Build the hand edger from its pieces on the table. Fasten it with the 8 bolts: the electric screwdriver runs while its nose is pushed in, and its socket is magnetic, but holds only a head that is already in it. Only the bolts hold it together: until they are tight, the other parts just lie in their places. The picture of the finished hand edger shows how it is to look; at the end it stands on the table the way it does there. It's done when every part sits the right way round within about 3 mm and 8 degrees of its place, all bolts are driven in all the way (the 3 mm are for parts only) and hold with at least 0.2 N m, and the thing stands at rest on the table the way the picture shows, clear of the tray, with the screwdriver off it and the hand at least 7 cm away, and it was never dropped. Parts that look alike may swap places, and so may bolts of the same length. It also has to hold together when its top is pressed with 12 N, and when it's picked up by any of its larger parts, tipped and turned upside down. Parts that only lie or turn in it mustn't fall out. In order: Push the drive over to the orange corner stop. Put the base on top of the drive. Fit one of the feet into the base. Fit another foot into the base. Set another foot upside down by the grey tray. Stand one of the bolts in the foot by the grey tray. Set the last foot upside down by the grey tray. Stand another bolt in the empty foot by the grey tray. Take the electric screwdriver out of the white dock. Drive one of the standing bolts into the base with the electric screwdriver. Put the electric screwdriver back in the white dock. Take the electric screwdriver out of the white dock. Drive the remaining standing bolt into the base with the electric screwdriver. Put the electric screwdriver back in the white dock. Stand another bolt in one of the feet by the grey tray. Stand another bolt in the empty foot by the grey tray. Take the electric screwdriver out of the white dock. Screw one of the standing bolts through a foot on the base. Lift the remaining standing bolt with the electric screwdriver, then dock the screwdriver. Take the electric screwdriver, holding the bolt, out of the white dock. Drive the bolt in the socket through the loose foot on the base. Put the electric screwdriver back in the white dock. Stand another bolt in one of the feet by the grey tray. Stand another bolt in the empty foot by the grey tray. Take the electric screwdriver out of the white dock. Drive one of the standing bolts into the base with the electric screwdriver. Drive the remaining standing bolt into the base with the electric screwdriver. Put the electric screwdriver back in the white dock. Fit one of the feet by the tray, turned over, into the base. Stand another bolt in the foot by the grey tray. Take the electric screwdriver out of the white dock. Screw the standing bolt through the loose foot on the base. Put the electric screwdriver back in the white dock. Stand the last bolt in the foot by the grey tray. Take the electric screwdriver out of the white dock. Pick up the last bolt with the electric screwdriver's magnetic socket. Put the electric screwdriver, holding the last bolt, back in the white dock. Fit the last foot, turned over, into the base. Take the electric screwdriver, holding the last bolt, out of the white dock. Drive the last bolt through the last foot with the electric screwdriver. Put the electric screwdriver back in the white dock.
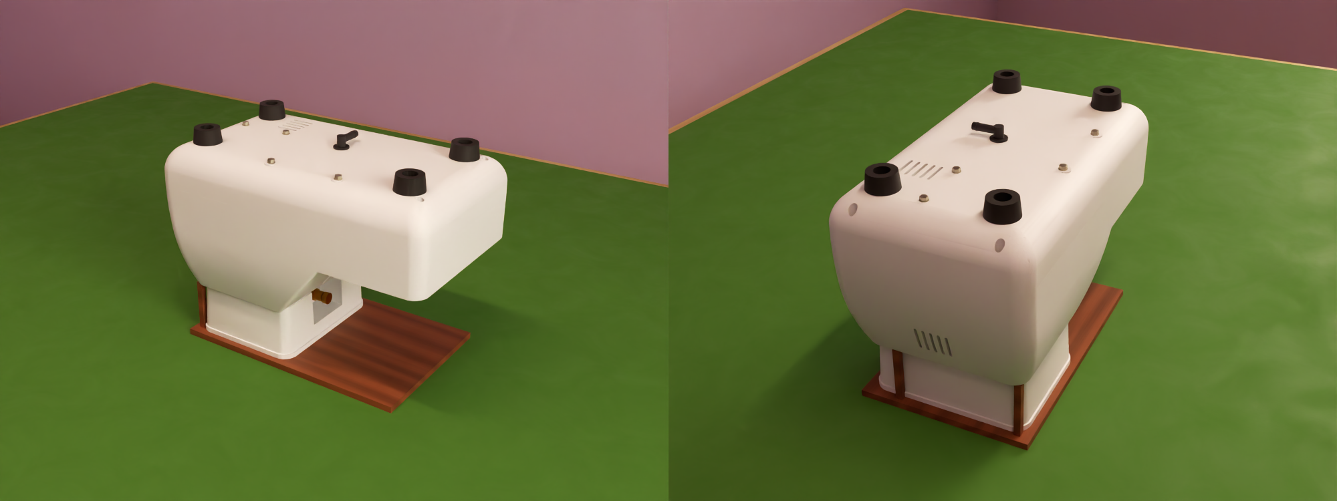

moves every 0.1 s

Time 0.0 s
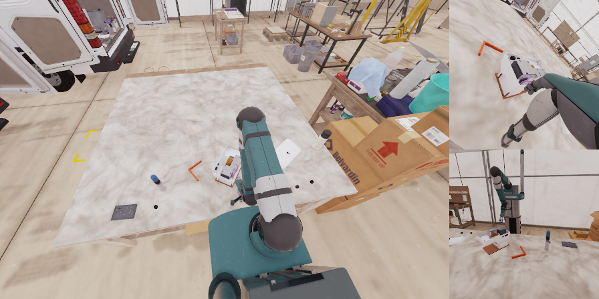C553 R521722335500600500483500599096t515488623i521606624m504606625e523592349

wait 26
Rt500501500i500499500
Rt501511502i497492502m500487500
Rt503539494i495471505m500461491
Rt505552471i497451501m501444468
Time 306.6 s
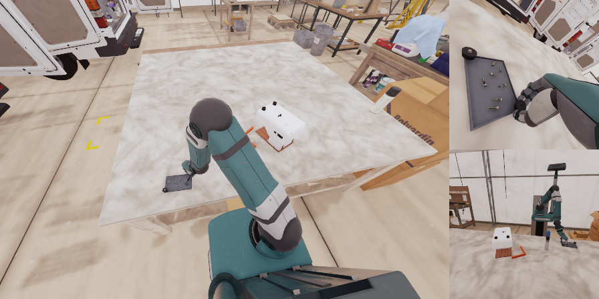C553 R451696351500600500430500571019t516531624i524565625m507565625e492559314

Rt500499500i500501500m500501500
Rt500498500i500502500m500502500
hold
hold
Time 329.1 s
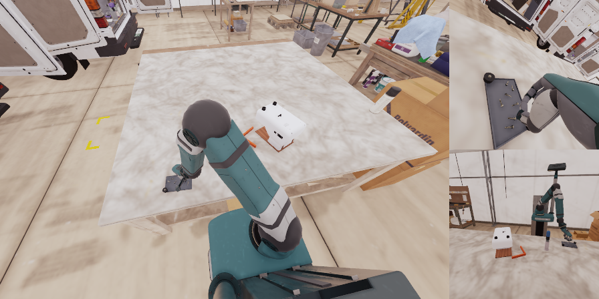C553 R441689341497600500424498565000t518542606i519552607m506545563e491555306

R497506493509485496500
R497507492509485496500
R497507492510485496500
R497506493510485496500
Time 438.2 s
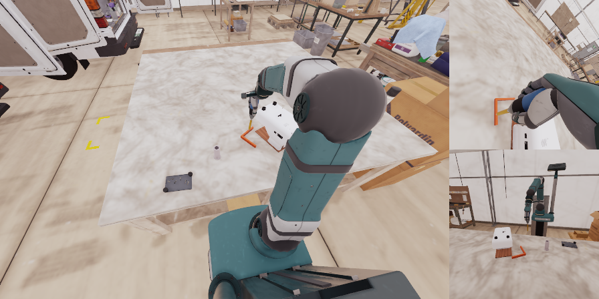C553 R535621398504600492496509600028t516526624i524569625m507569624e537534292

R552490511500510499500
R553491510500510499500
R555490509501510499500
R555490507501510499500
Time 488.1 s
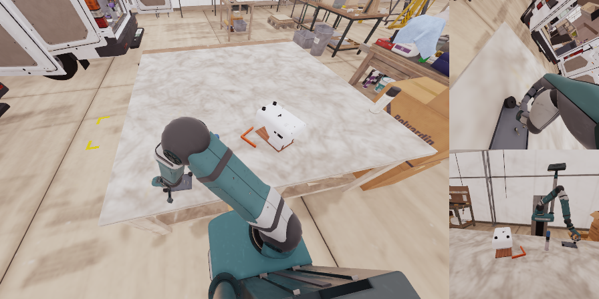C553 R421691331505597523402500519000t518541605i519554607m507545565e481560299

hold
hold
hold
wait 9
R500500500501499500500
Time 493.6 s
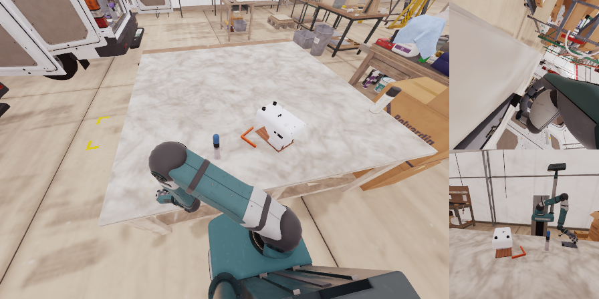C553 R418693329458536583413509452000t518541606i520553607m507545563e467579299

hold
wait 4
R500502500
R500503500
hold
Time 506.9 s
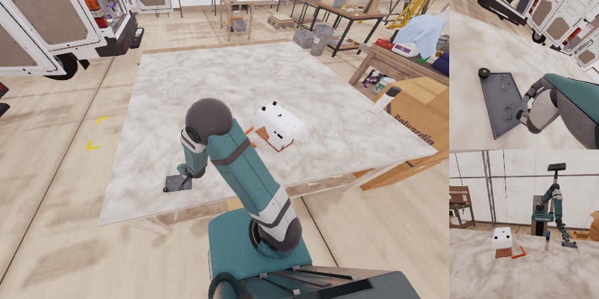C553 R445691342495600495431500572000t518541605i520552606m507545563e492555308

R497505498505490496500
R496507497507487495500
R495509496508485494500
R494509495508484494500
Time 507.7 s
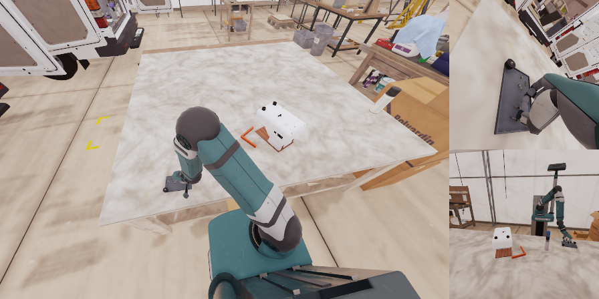C553 R442698340507598518408500540000t518541605i520552606m507545563e486560308

R498507499
R500507501
R501505503
R502502506500501500500
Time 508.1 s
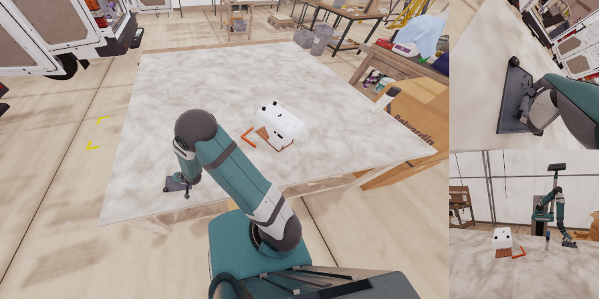C553 R442700341508598519407500538000t518541605i520552606m507545563e484563309

R503501507500502500500
R504500507500502500500
R505499509500502500500
R505499510500503500500
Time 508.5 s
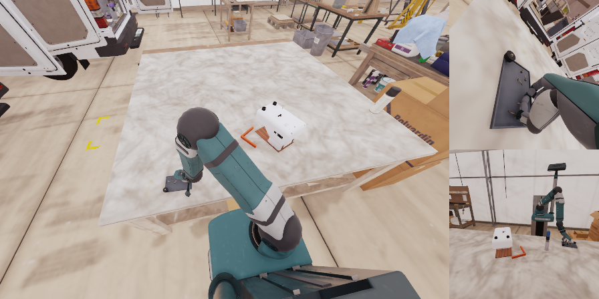C553 R444700345509598519409500541000t518541605i520552606m507545563e485563311

R503495508
R501491505500502500500
R502491504498505502500
R505494505496509503500
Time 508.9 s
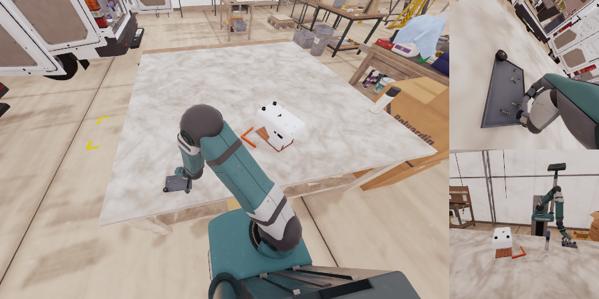C553 R445697347508598516411499546000t518541605i520552606m507545563e487561311

R507495507494512504500
R507494507493514505500
R507494508493515506500
R508494508493516506500
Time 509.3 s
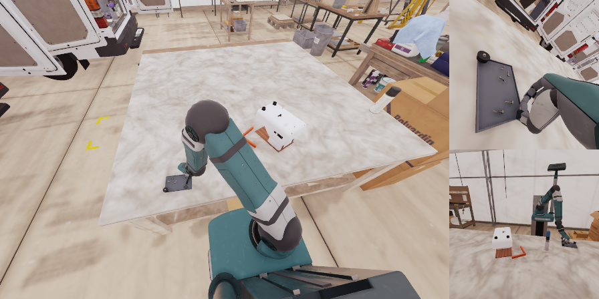C553 R447695349502600505423499564000t518541605i520552606m507545563e490559312

R509495507492516506500
R509496507493515506500
R507496506495512505500
R505496505496508503500
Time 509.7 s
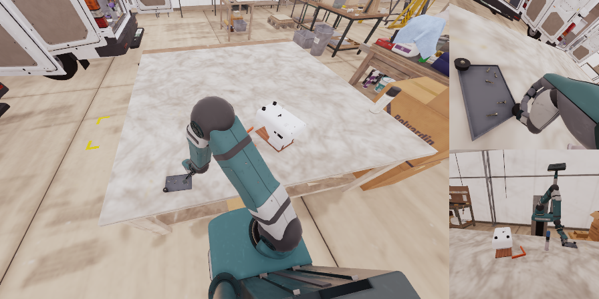C553 R450693351494600496438500578000t518541605i520552606m507545563e493558313

R503498503498504501500
hold
hold
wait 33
Rt501506497i501495498
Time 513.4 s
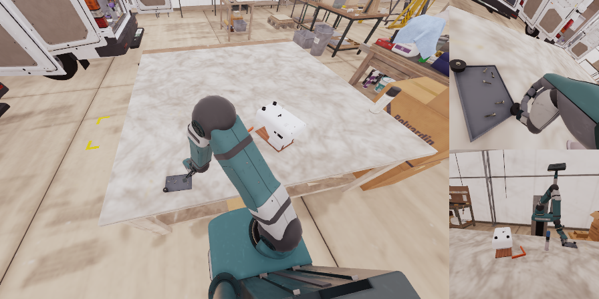C553 R450693352493600495439500580000t518541605i520552606m507545563e494557313

R498501499502497499500t502510494i502491495m500500501
R496503497503494498500t502512493i502489494
R494504494505491497500t501508495i501494496m500500502
R493504493507488496500t500499499i500502500m500499507
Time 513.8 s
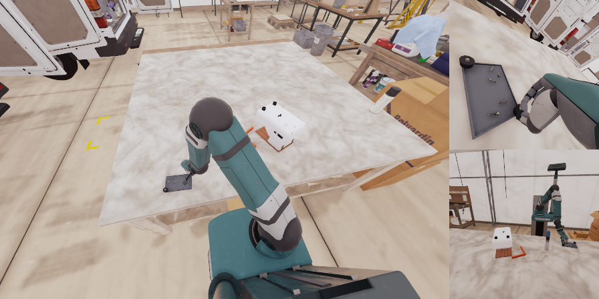C553 R449694350497600500431498573000t518541605i519552606m507545564e493558313

R493505492508486496500t500493501i499508501m499499509
R492505491508486496500t500492501i499509501
R492505491507487496500t500493501i499507501m500500505
R491505491507487496500t500495501i499504501m500500502
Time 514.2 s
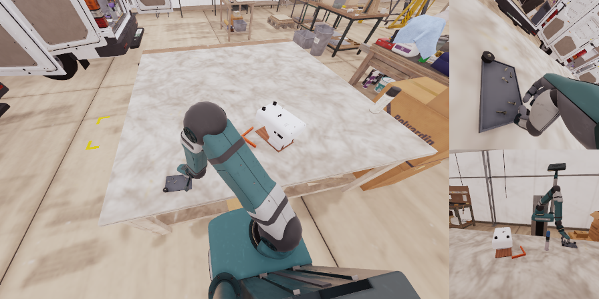C553 R446696348502599510419496559003t518534606i518560607m506544573e489560312

R493506493506489497500m500500502
R495507495504493498500
R498509496502496499500i500501500
R499510498
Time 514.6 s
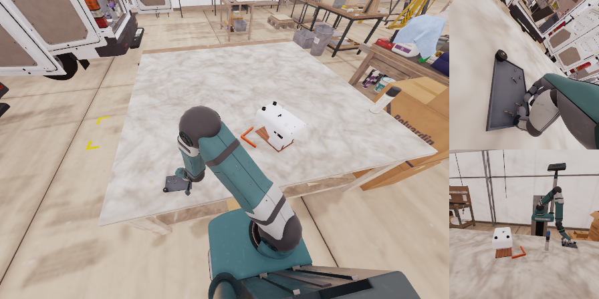C553 R444700346504598517412495548007t518532607i518562608m506544575e486563312

R499507499
hold
hold
hold
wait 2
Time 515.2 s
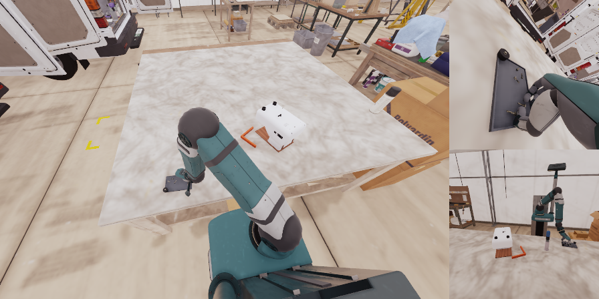C553 R444701345504599517412495548007t518532607i518563608m506544575e485564312

hold
R500501501
hold
R501501500
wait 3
Rt500501500i500499500
Rt500503499i501497499m500500498
Rt500504498i501496498m500500497
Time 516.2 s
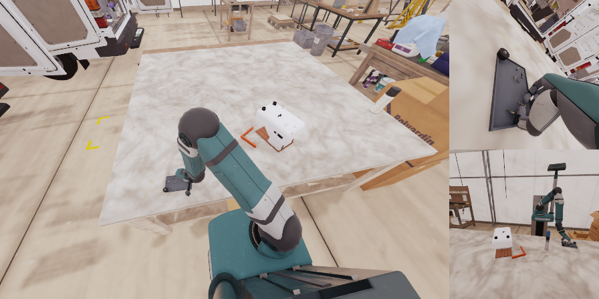C553 R444701346504599517412495548005t518533606i518562608m506544574e485564313

Rt500504498i501496498m500500497
R499501500t500503499i500497499m500500497
R500500500m500500497
Rm500500497
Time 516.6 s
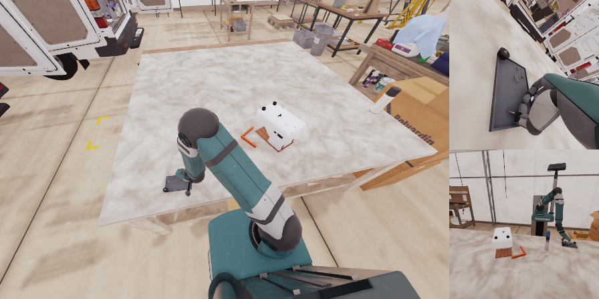C553 R444701346504599517412495548000t518537604i519558606m506544571e485565313

Rt500501500i500499500m500500497
Rt500502500i500498500m500500497
Rm500500497
Rt499502502i500498502m500500507
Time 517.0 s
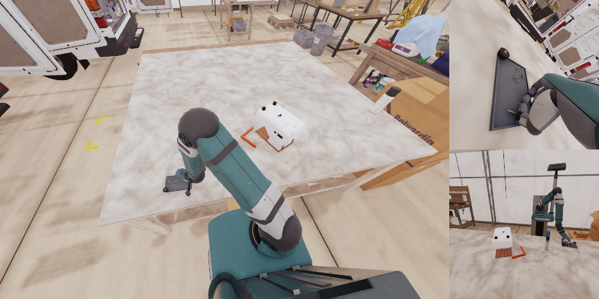C553 R444701346504598517412495548000t518539605i519556606m506544566e485565313

Rt499502502i500497502
Rt499502501i500497501
R501501500t500504500i500496500
Rt500501499i500499499
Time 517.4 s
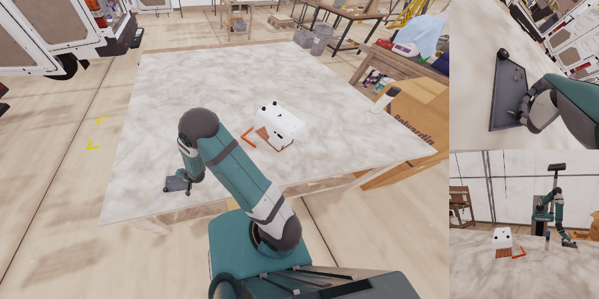C553 R444701346504598517412495548000t517540607i519554608m506544574e485564313

Rt501503498i501497498m500500497
hold
Rt501504498i501496498m500500497
Rm500500497
Rm500500497
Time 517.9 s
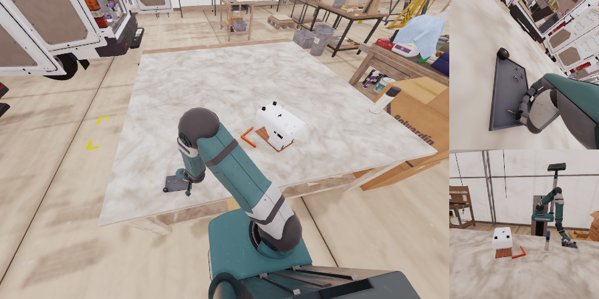C553 R444701346504598517412495548000t518541606i519554607m506544570e485565313

Rm500500497
Rm500500497
Rm500500497
Rm500500497
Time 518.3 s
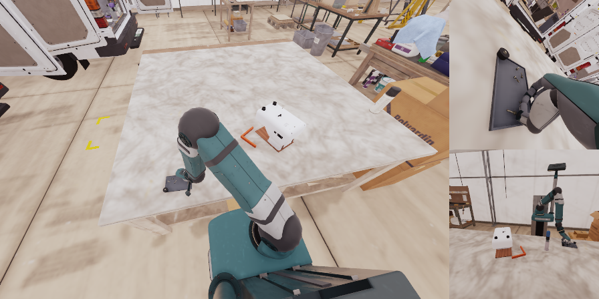C553 R444701346504598517412495548000t518541606i519554607m507544566e485565313

Rm500500497
Rm500501498
R501499500m500501498
R501497500
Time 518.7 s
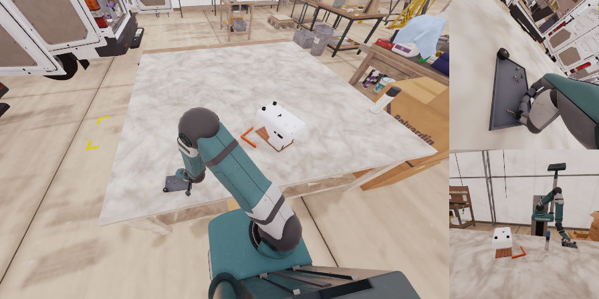C553 R444701346504598517412495548000t518541606i519554607m507545563e485564312

R500495500t500503498
R500494500
R500495500
hold
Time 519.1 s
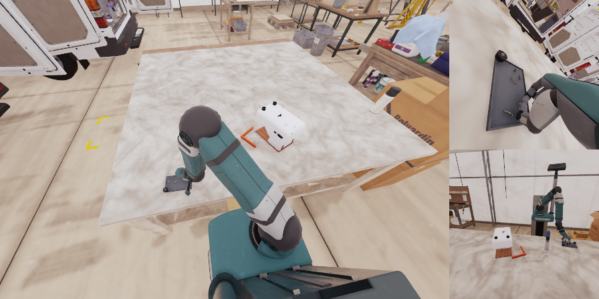C553 R444699346504598517412495548000t518541606i519553607m507545562e486563312

hold
hold
hold
hold
R501495501
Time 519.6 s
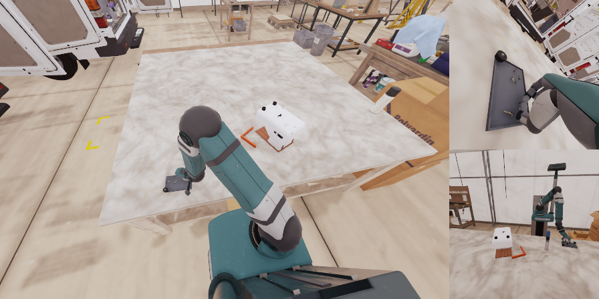C553 R444699346504598517412495548000t518541606i519553608m507545562e486562312

R502488503500500499500
R507486510501499497500
R514488518503499495500
R515490520503499495500
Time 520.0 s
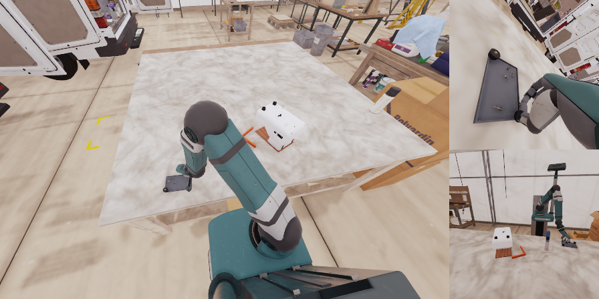C553 R447693350507598519412498547000t518541606i519553607m507545562e491558311

R513492516502499496500
R509495510501499497500
hold
hold
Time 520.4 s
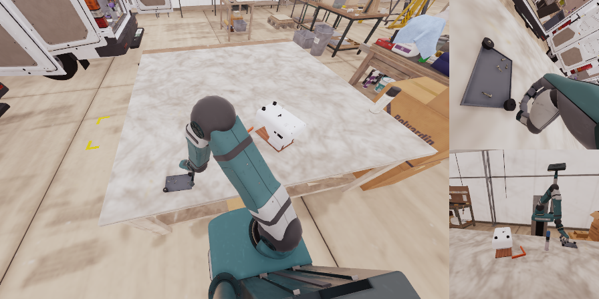C553 R451691354512597521411501546000t518541606i519553607m507545562e494556312

hold
hold
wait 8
R500500499502498500500
R500500499505495499500
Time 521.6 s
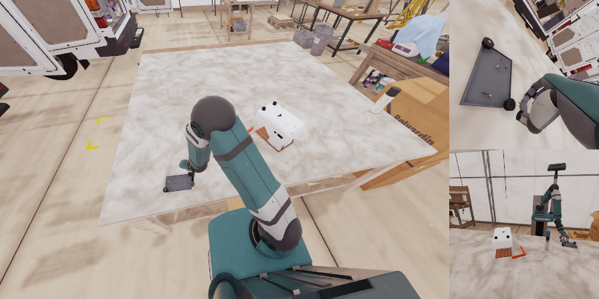C553 R451691354511597522411500545000t518541606i519553607m507545562e494556312

R500501498507491498500
R499501498510489498500
R499501498512488498500
R500502497512487497500
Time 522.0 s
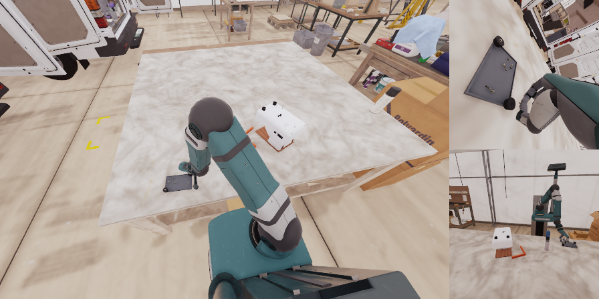C553 R451691354510592537405497531000t518541606i519553607m507545562e492558312

R500502497513487496500
R500501498513487497500
R500501498513488497500
R500502498513488497500
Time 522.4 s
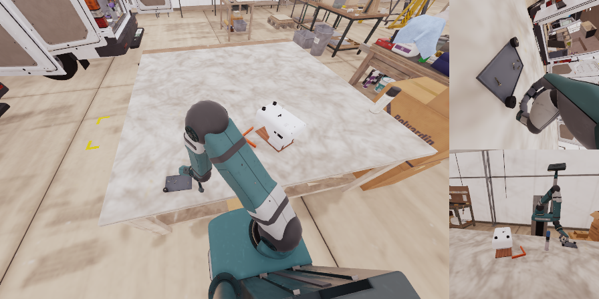C553 R451692354506583556401499512000t518541606i519553607m507545562e490560312

R499502499514488497500
R499502499514489497500
R500503498515490497500
R500502498516490498500
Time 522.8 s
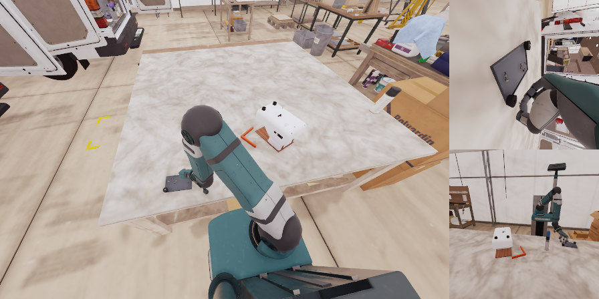C553 R450692354498569573400503495000t518541606i519553607m507545562e486564314

R501502498516491499500
R501503497516492500500t501503499
R501503497516493501500
R501502498516493500500
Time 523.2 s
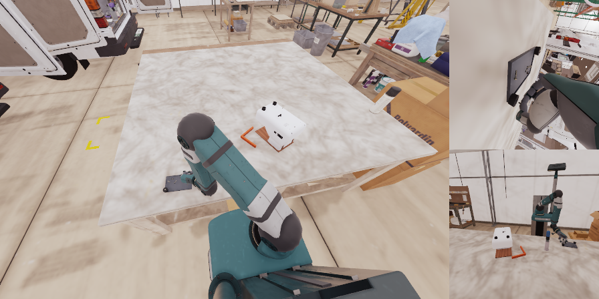C553 R450692353489550586402506484000t518541606i519553607m507545562e482572316

R500502499514495500500
R500502499510497500500
R500502499505498500500
hold
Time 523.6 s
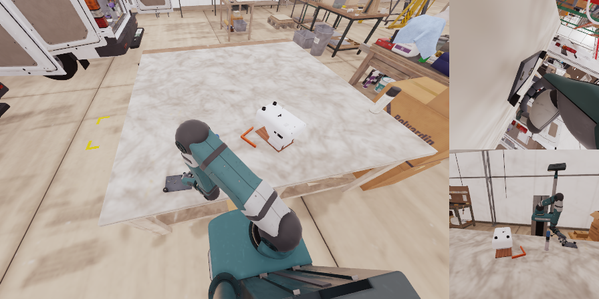C553 R450692353484536592403509479000t518541606i519553607m507545562e479579318

hold
hold
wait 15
R500500501i500496497
hold
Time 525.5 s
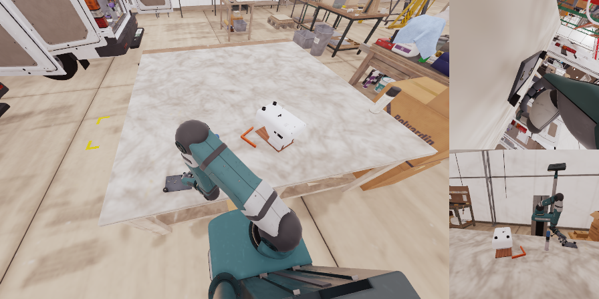C553 R449692353484536592403509479000t518541606i519553607m507545562e479579318

R500500500
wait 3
Rt500503499
hold
hold
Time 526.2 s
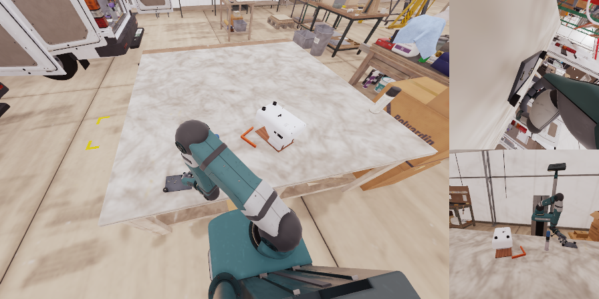C553 R449693353484536592403509479000t518541606i519553607m507545562e479579318

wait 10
R500501500
R500503500
R500504500
hold
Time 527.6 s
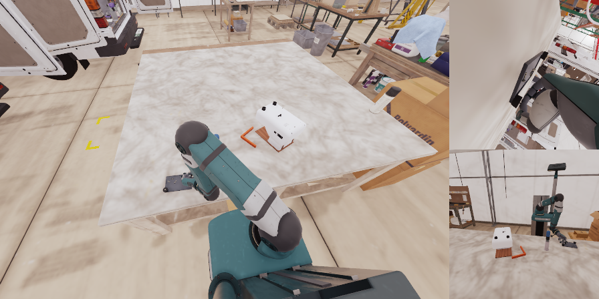C553 R449694353484536592403509479000t518541606i519553607m507545562e478580319

hold
hold
hold
hold
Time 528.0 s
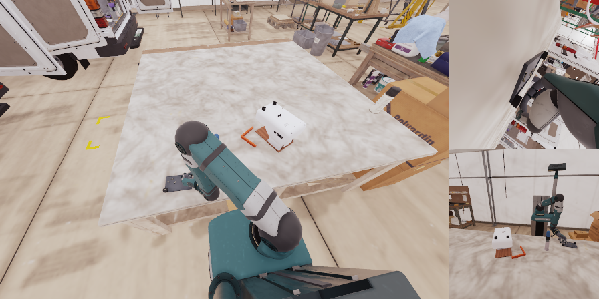C553 R449694353484536592403509479000t518541606i519553607m507545562e478580319

hold
hold
R500501500
hold
hold
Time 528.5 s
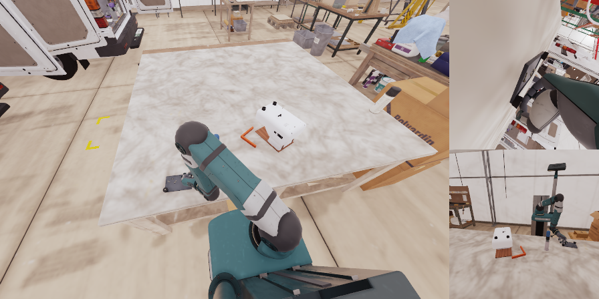C553 R449694353484536592403509479000t518541606i519553607m507545562e478581319

hold
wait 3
Rt500502499i501497498
Rt500501500i500499500
Rt500498500i500502500
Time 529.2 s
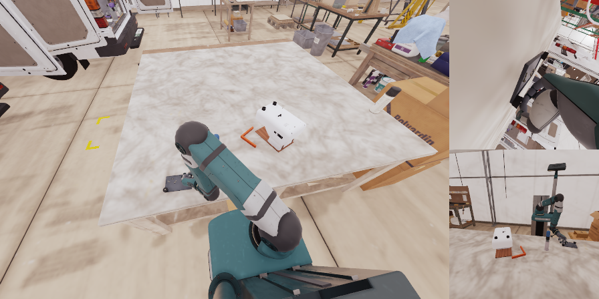C553 R449694353484536592403509479000t518541606i519553608m507545562e478581319

Rt500496500i499504500
Rt500493501i499507500m500500501
Rt500493500i499507500m500499505
Rt500494500m500499506
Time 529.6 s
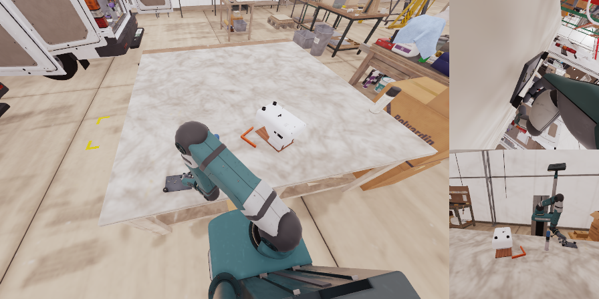C553 R449694353484536592403509479004t518534606i518561607m507544565e478581319

Rm500500506
R501498500i500501500m500500506
R501493500m500500505
R502490499498501501500m500499504
